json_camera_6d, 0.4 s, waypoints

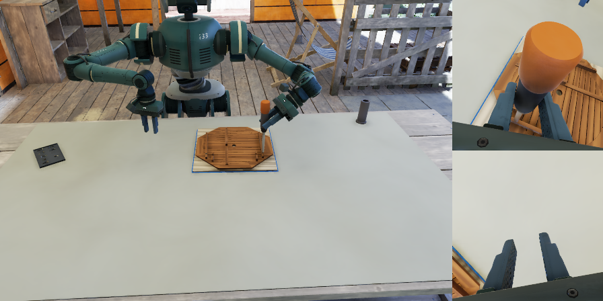R -298 -84 1377, 1 83 55, -95 -16 26, 30. L 143 -102 1289, -77 60 20, -22 -54 81, 29. Base. Camera 793, -1 -83 -55
{"right": {"position": [-0.298, -0.084, 1.377], "rotation": [-0.301, 0.530, -0.793, -0.953, -0.160, 0.256], "gripper": 0.030}, "left": {"position": [0.143, -0.102, 1.289], "rotation": [-0.596, -0.587, -0.547, -0.215, -0.540, 0.814], "gripper": 0.029}, "base": [0.000, 0.000, 0.000]}

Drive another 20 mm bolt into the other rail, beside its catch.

{"right": {"position": [-0.298, -0.084, 1.377], "rotation": [-0.301, 0.530, -0.792, -0.953, -0.160, 0.256], "gripper": 0.030}, "left": {"position": [0.143, -0.099, 1.291], "rotation": [-0.597, -0.588, -0.547, -0.215, -0.540, 0.814], "gripper": 0.000}, "base": [0.000, 0.000, 0.000]}
